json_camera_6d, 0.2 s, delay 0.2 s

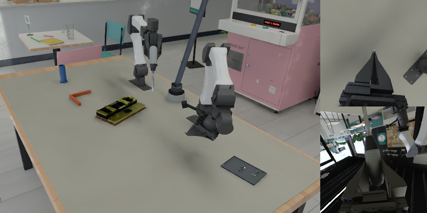R -34 -237 1394, 6 54 -84, 100 1 8, 37. L 118 111 1196, -46 68 57, 37 -44 82, 2. Camera 723, 3 -89 -45
{"right": {"position": [-0.034, -0.237, 1.394], "rotation": [-0.050, 0.845, 0.533, 0.997, 0.010, 0.077], "gripper": 0.037}, "left": {"position": [0.118, 0.111, 1.196], "rotation": [-0.809, -0.586, 0.047, 0.368, -0.443, 0.817], "gripper": 0.002}}

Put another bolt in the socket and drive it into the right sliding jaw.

{"right": {"position": [-0.015, -0.247, 1.393], "rotation": [-0.031, 0.874, 0.484, 0.995, -0.017, 0.095], "gripper": 0.027}, "left": {"position": [0.077, 0.070, 1.231], "rotation": [-0.638, -0.761, 0.120, 0.553, -0.344, 0.759], "gripper": 0.000}}
